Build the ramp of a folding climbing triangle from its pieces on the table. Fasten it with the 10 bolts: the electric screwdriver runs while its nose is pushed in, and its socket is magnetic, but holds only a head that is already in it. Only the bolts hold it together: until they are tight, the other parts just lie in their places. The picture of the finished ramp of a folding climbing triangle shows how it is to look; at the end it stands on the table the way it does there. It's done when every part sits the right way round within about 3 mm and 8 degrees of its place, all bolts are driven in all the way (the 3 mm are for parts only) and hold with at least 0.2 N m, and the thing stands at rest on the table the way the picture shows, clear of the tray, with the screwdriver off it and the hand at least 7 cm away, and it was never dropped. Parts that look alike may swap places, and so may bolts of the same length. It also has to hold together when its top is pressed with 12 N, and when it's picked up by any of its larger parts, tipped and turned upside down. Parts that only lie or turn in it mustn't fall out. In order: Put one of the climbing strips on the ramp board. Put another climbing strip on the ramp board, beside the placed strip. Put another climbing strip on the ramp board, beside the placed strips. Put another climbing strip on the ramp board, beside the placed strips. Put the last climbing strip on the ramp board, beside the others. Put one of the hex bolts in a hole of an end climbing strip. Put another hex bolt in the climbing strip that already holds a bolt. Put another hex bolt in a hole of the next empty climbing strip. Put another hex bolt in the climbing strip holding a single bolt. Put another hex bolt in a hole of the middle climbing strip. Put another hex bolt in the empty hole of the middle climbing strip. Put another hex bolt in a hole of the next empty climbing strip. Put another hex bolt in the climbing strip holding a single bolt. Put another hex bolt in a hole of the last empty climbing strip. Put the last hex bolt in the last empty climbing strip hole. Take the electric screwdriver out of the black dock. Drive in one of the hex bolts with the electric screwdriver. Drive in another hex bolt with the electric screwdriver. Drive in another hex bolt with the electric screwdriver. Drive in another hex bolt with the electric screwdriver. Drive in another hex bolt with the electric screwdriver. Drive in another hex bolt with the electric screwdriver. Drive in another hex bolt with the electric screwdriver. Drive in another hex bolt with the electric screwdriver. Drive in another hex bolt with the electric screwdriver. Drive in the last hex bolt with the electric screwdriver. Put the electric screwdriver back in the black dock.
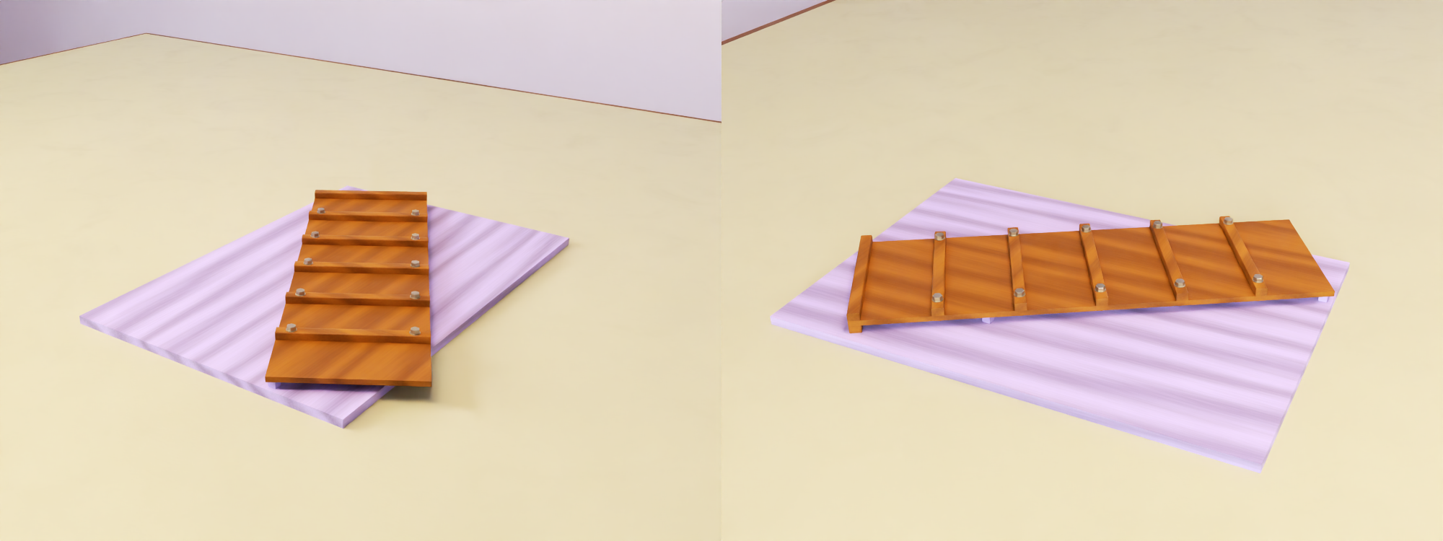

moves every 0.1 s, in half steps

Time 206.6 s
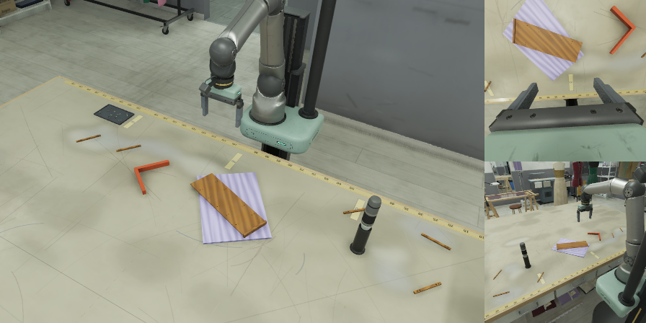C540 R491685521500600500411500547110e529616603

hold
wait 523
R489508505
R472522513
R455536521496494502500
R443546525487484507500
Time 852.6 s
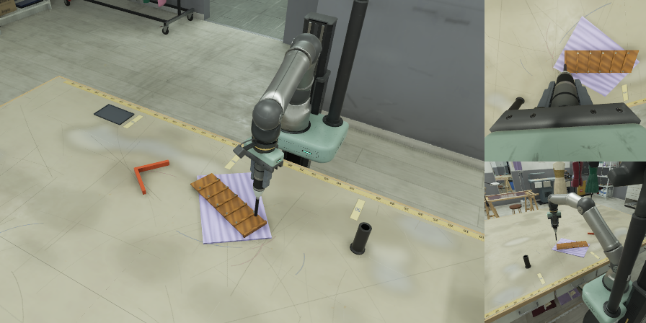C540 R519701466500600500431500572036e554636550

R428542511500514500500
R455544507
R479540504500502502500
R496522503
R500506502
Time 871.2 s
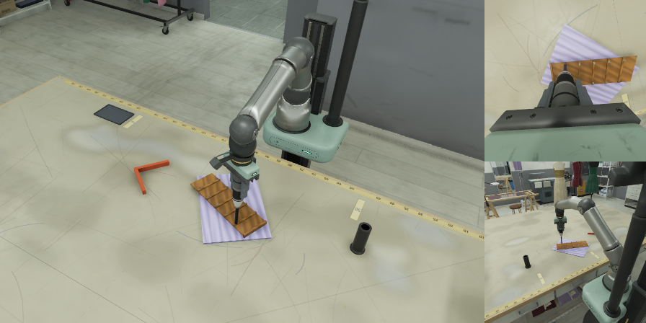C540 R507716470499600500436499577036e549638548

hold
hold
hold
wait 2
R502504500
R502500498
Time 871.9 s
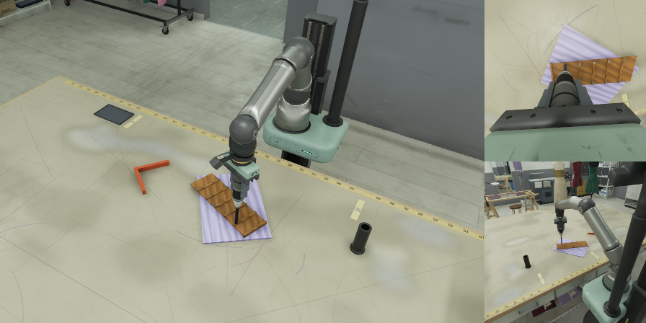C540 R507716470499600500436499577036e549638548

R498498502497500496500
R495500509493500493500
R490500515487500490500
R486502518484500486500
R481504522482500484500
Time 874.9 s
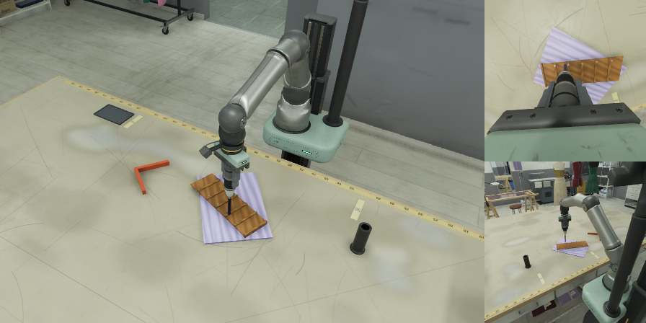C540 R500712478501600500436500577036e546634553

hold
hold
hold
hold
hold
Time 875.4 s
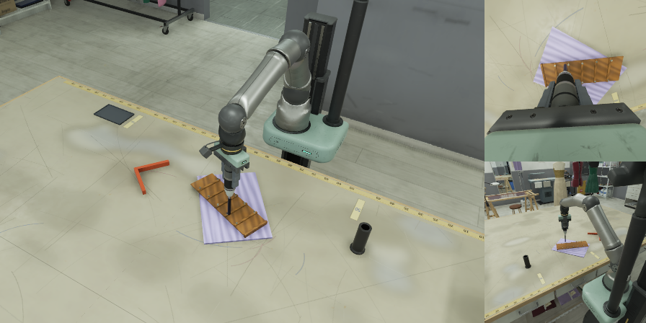C540 R500712478501600500436501577036e546634553

hold
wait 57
R500498504
R497498508
R495498509
R495500511
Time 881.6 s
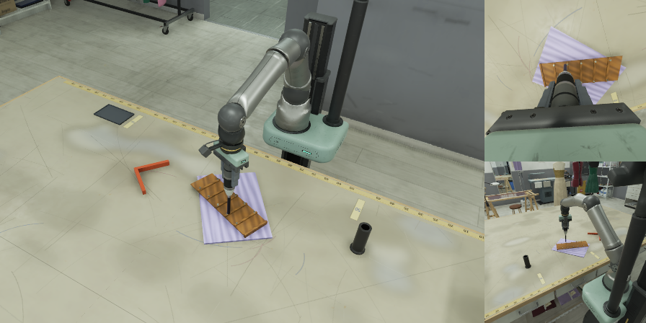C540 R500713479501600500436501577036e546634554

R495500507
R496500503
R498502502
R500502500
hold
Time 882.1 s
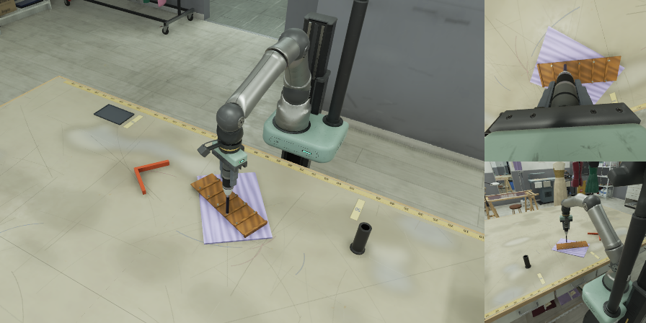C540 R499714480501600500436501577036e546634554

R500500498
R500500500
R500500500
hold
R500502500
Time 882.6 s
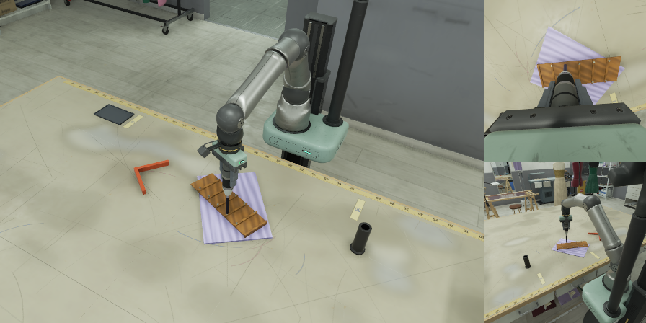C540 R499714480501600500436500577036e546634554

hold
hold
R500504500
R502506500
hold
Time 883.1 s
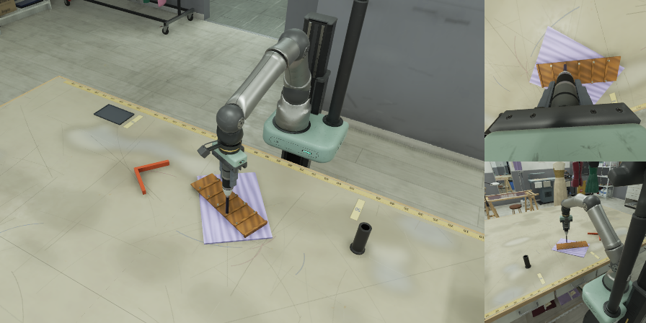C540 R499714480501600501436500577036e546634554

R500504498
hold
hold
hold
R500506500
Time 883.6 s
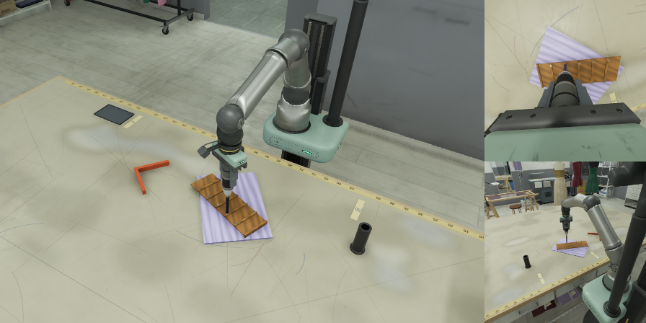C540 R499714480501600501436500577036e546634554

hold
hold
hold
hold
hold
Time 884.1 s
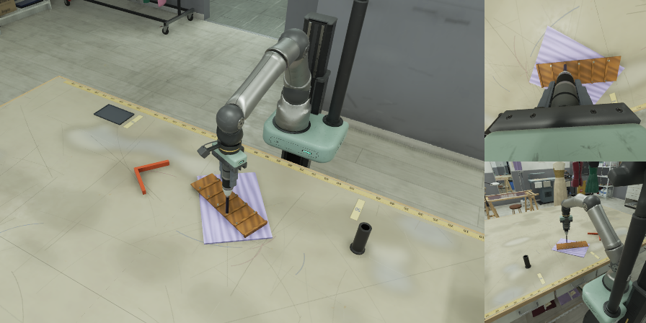C540 R499715480501600501436500577036e546634554

hold
hold
hold
R500504498
R500502498
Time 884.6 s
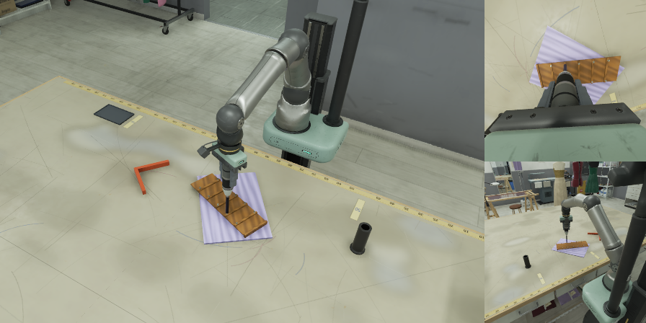C540 R499714480501600501436500577036e546634554

R500502496
R500502496
hold
hold
hold
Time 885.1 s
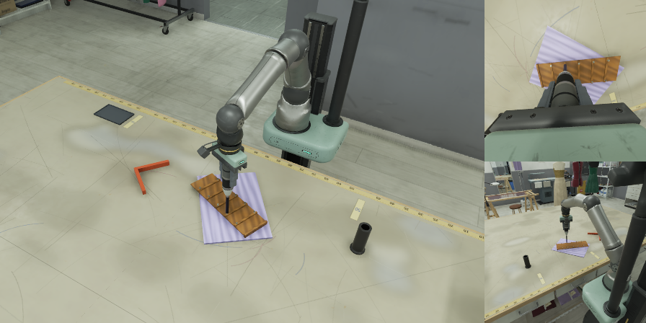C540 R499714480501600501436500577036e546634554

R500504498
hold
hold
R500504498
hold
hold
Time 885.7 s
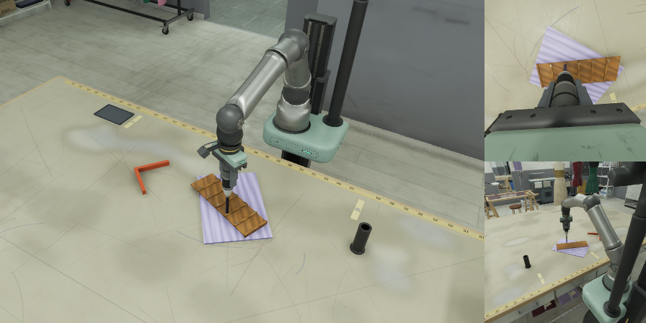C540 R499714480501600501436500577036e546634554

hold
hold
hold
hold
hold
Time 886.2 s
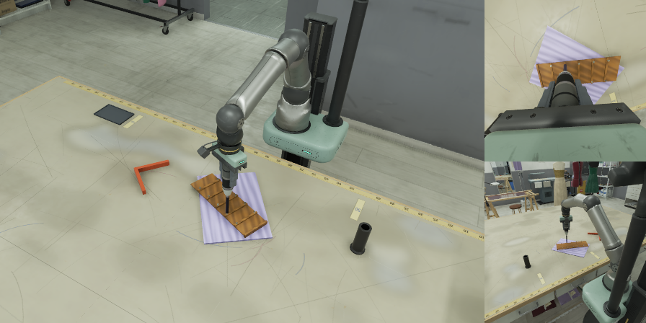C540 R499714480501600501436500577036e546634554

hold
hold
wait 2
R500502498
hold
hold
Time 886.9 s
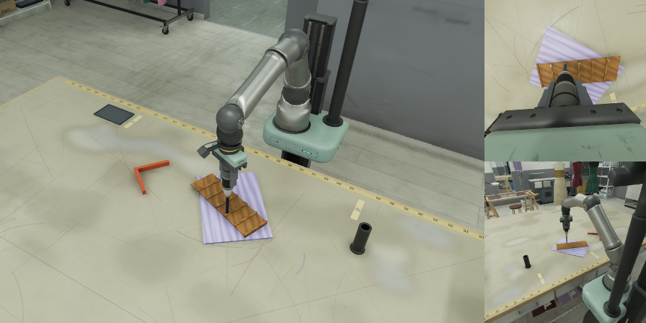C540 R499714480501600501436500577036e546634554

R500502496
hold
R500504496
R500504498
R500504498
R500506498
hold
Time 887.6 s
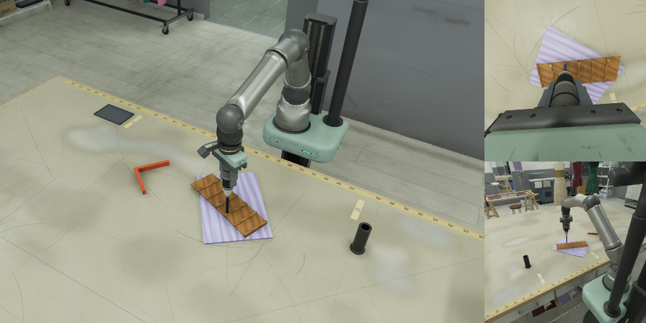C540 R499714480501600501436500577036e546634554

R502504498
hold
R500504498
hold
hold
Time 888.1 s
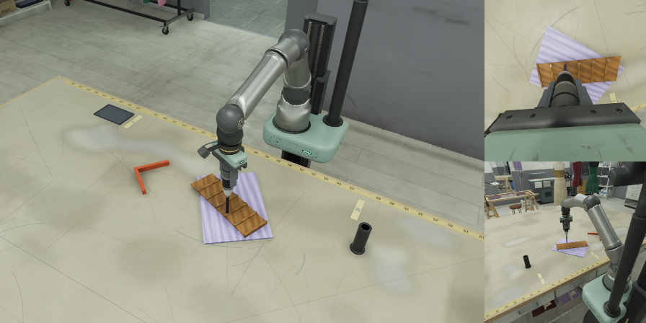C540 R499714480501600501436500577036e546634554

hold
hold
hold
hold
hold
hold
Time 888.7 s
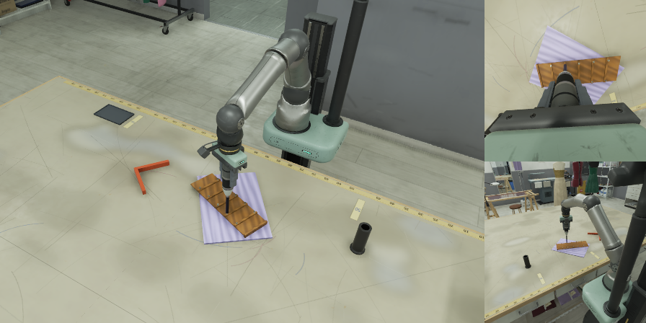C540 R499714480501600501436500577036e546634554

hold
R500498498
R500492498
R500492498
R500490500
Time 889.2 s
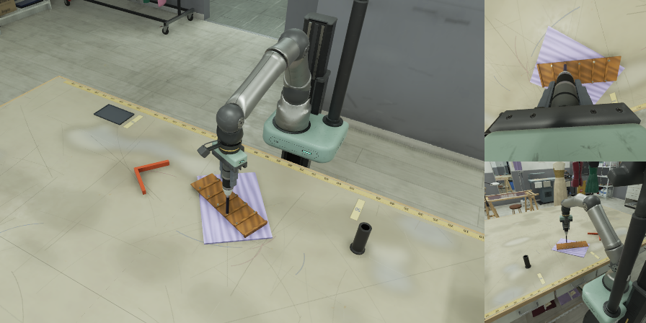C540 R499714480501600500436500577036e546634554

R500490500
R500490500
R496492498
R493496495e501510490
R491500493
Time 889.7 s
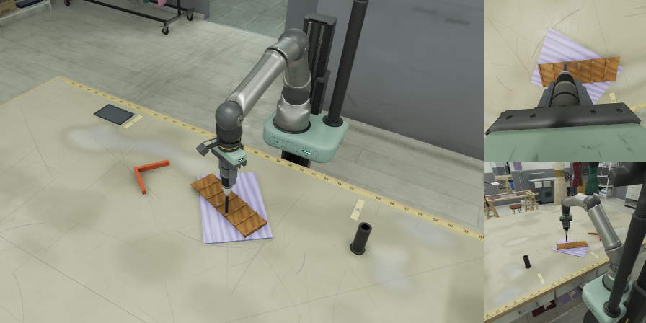C540 R498712479501600500436501577036e546634554

R491498493
hold
hold
R500498500
hold
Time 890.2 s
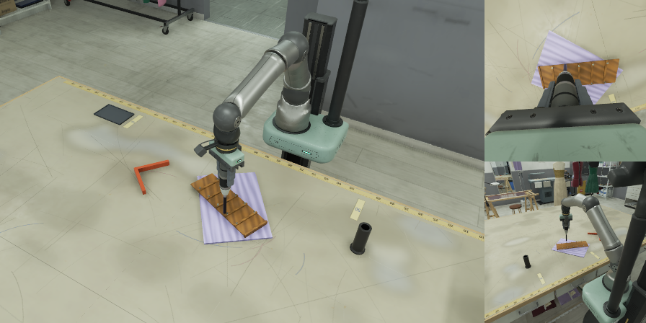C540 R496712478501600500436501577036e545636553

hold
R500498500
hold
hold
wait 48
R502498500
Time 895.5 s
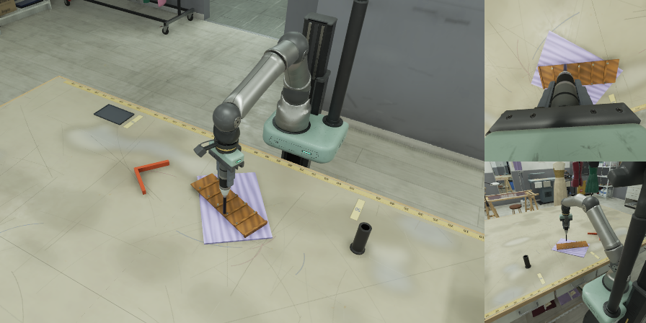C540 R496712478501600500436501577036e545636553

R506498503
R509498507
R509500507
R509500507
R507500505
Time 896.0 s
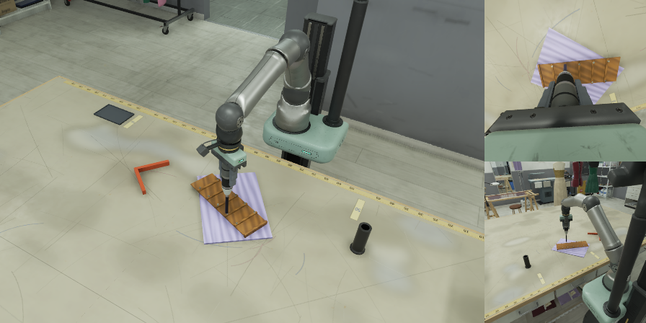C540 R498713480501600500436501577036e546634554

R504500502
R500502500
R500502502
R500502502
hold
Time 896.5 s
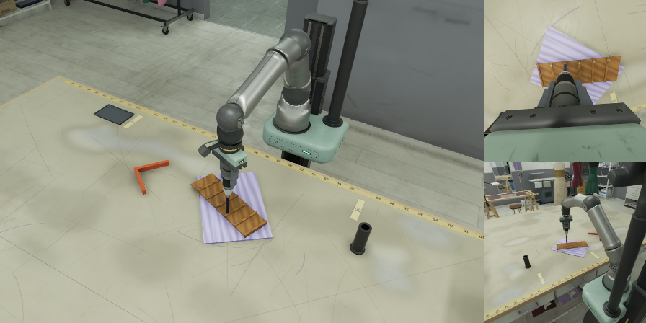C540 R499714480501600500436501577036e547634554

R500500500
hold
R500502500
hold
R500502500
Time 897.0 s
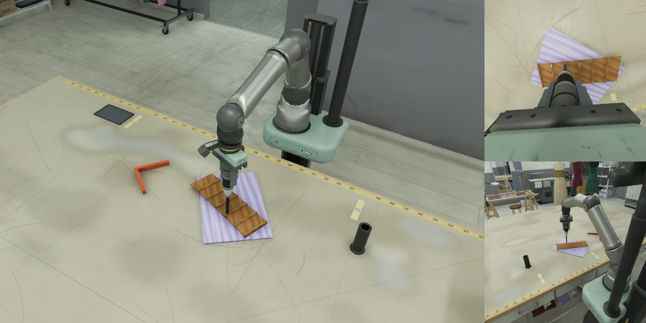C540 R499714480501600500436501577036e547634554

R500504500
hold
R500506500
hold
R500506500502500500500
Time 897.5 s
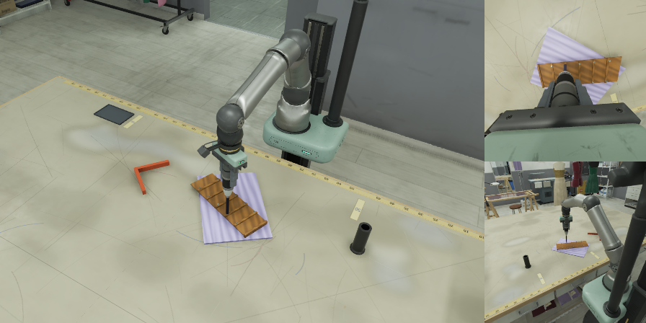C540 R499714480501600500436501577036e546634554

hold
hold
hold
hold
R500504500
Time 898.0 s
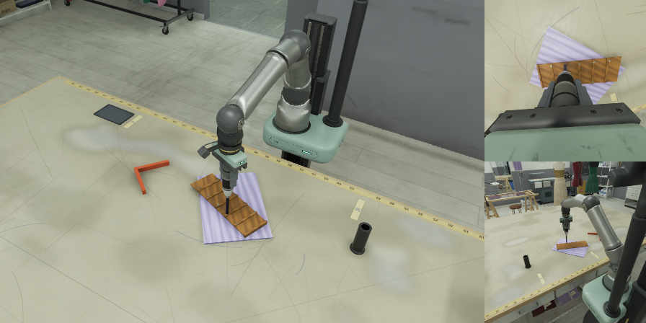C540 R499715480501600500436500577036e546634554

hold
hold
hold
hold
hold
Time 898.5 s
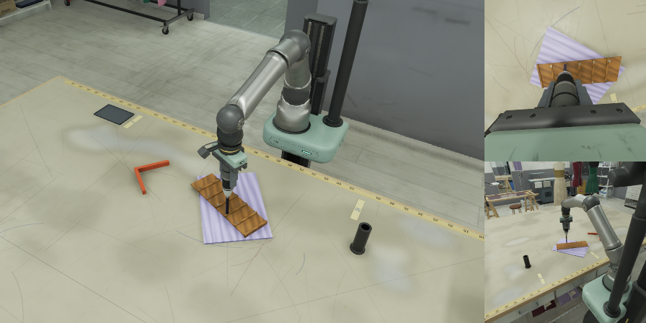C540 R499715480501600500436500577036e546634554

hold
hold
hold
R500504500
hold
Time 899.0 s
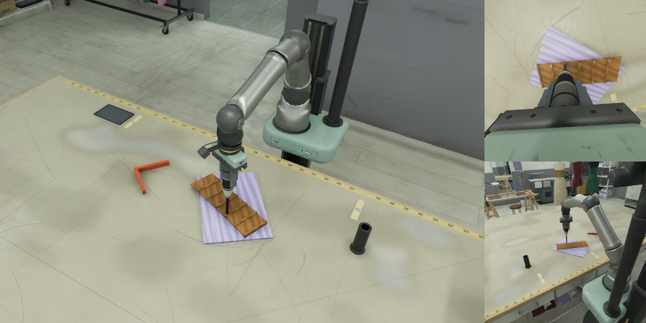C540 R499715480501600500436500577036e546634554

R500506500
hold
hold
hold
hold
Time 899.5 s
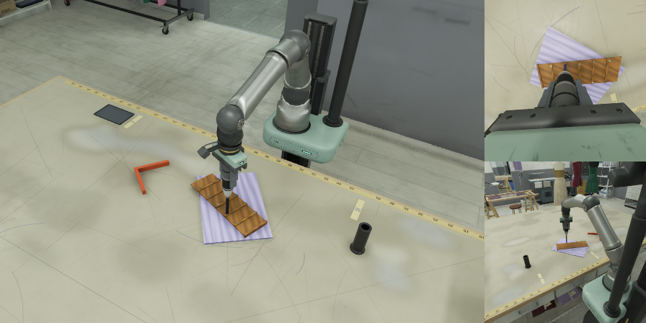C540 R499715480501600500436500577036e546635554

hold
R500506500
hold
hold
R500506500
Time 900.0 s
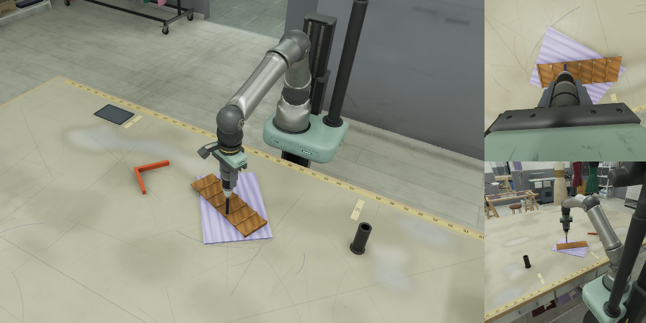C540 R499715480501600500436500577036e546635554

hold
hold
R500506502
hold
R500506500
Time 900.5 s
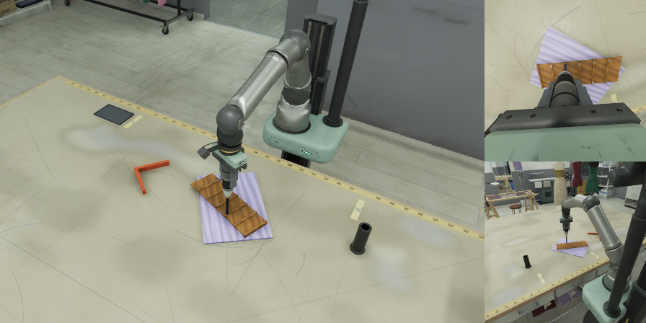C540 R499715480501600500436500577036e546634554

hold
R500508500
hold
hold
hold
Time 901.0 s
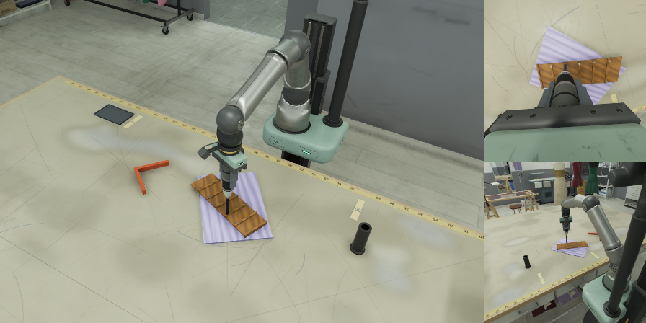C540 R499716480501600500436500577036e546635554

hold
hold
R500508500
hold
hold
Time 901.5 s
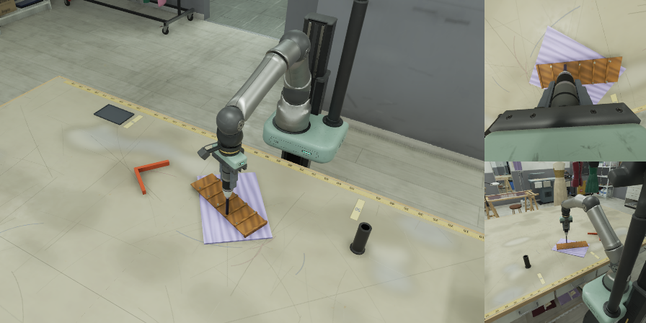C540 R499716480501600500436500577036e546635553

hold
hold
hold
hold
R500508500
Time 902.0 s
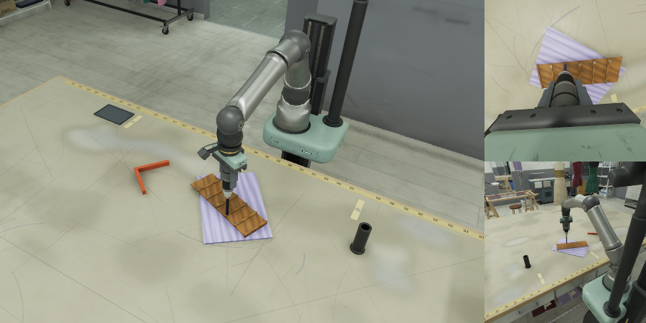C540 R499716480501600500436500577036e546635553

hold
hold
R500508502
hold
hold
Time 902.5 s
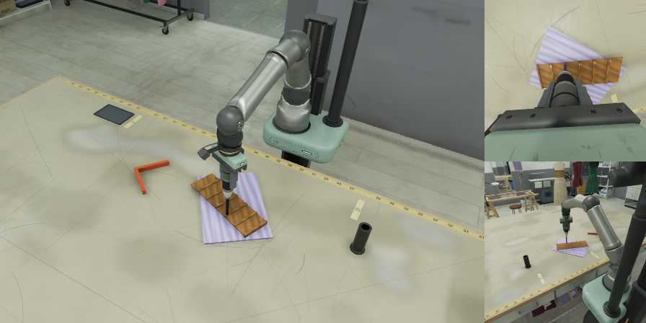C540 R499716480501600500436501577036e546635554

hold
hold
hold
hold
R500506500
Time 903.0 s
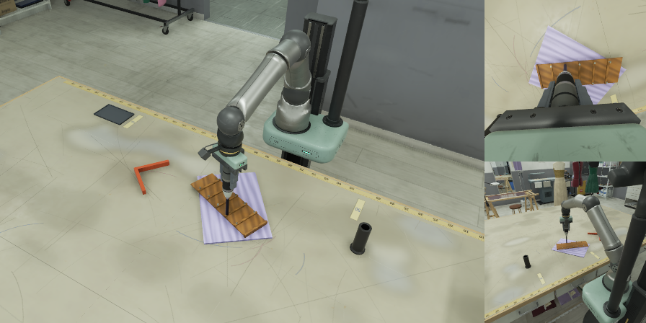C540 R499716480500600500435500576036e546635554

hold
hold
hold
hold
hold
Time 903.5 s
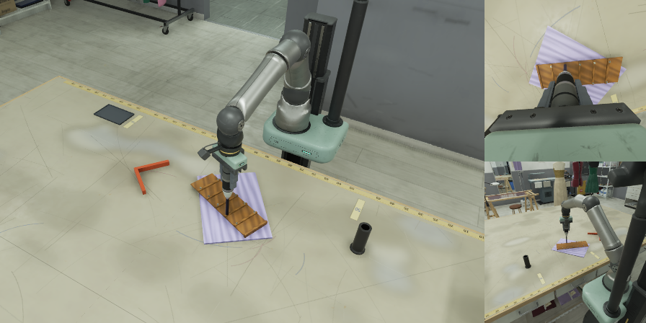C540 R499716480500600500436500577036e546635554

hold
R500504500
R500500500
R500500502498500498500
R495500507495500495500
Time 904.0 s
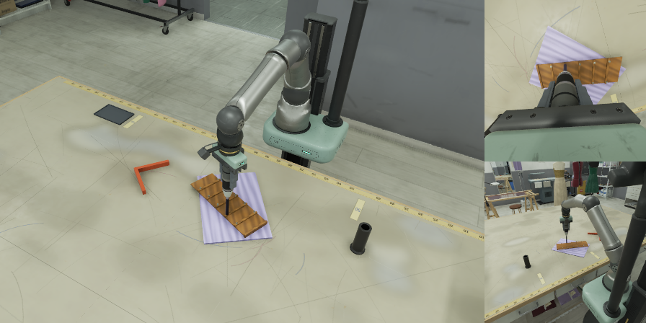C540 R499716480501600500436501577036e546634554

R490500513489500491500
R486502518486500486500
R483504522484500486500
R481506524482500484500
R481508524482500484500
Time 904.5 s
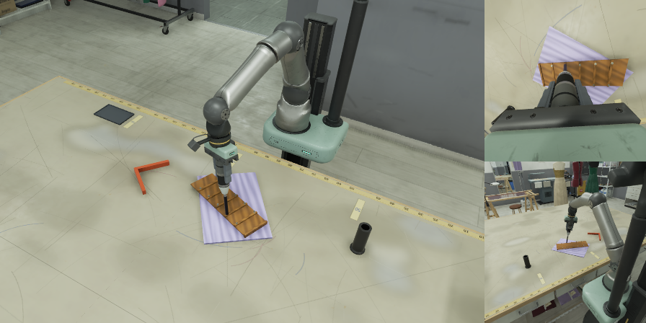C540 R494716486513598485437520575036e541630562

R483508522484500484500
R486508518486500486500
R488508515489500489500
R493506509493500493500
R497502506
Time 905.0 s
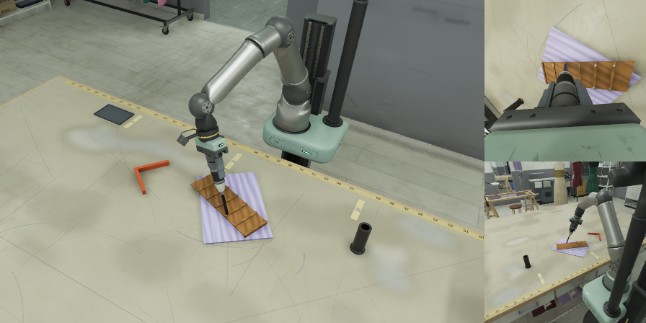C540 R490718490524593472441537572036e535629567

R500498502
R500496500
R500492500500498498500
R500486500
R500482500502500500500
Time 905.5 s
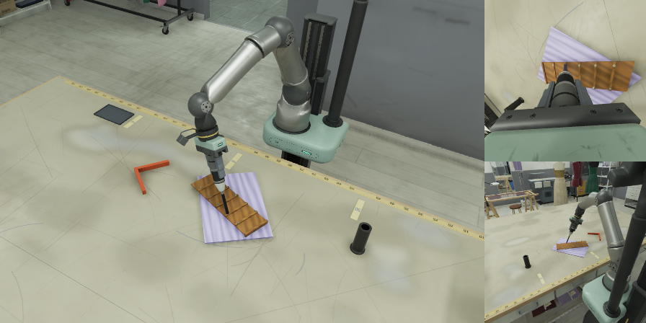C540 R490717490525593472441537571036e535629567

R500480502507500507500
R500482498513500512500
R505486495518500516500
R509490489522500519500
R511490489524500521500
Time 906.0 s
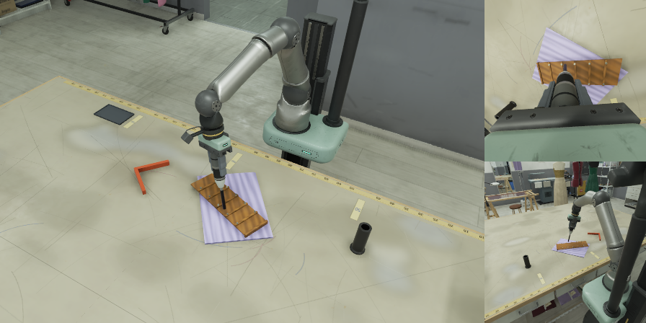C540 R491713489513598485437520575036e540629564

R509492489522500521500
R505496491520500517500
R503498494515500512500
hold
hold
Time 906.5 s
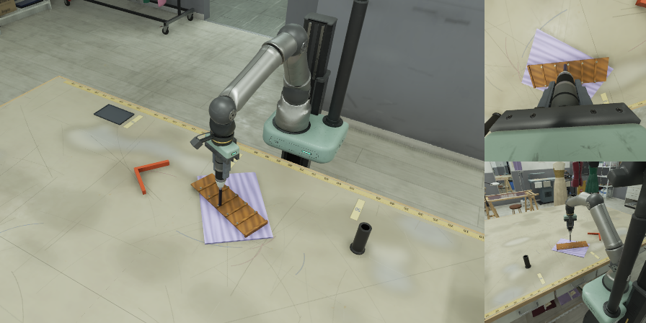C540 R493712487500600500436500577036e544631558

R500498500500500500500
hold
hold
hold
hold
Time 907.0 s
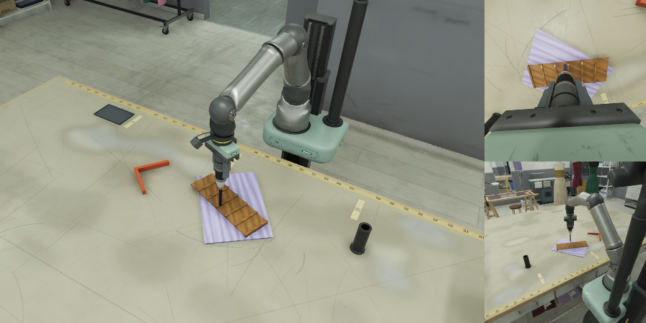C540 R493712487500600500436500577036e544631558

hold
hold
hold
hold
hold
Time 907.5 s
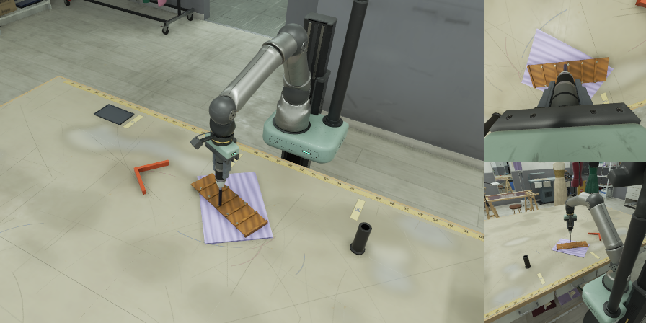C540 R493712487500600500436500577036e544631558

hold
hold
hold
hold
hold
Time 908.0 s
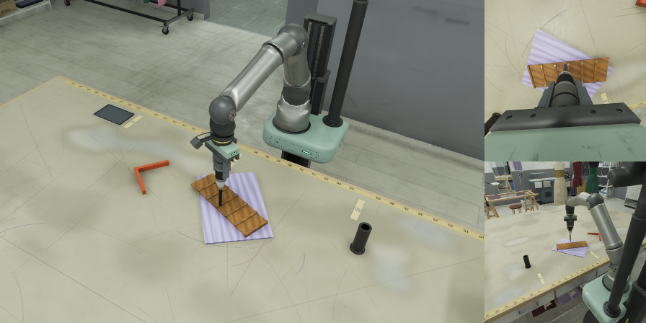C540 R493712487500600500436500577036e544631558

hold
hold
hold
hold
hold
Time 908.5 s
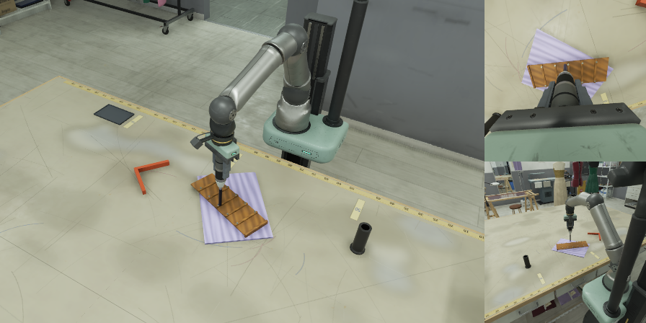C540 R493712487500600500436500577036e544631558

hold
hold
hold
hold
hold
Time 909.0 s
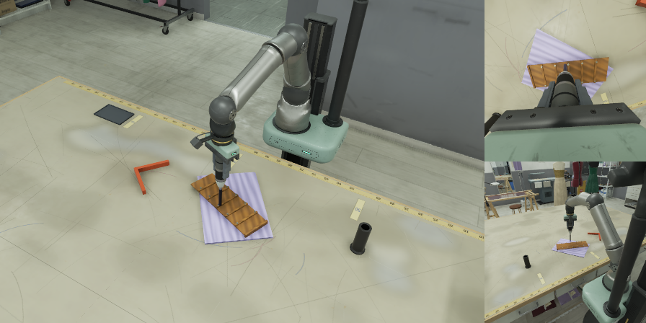C540 R493712487500600500436500577036e544631558

hold
hold
hold
hold
hold
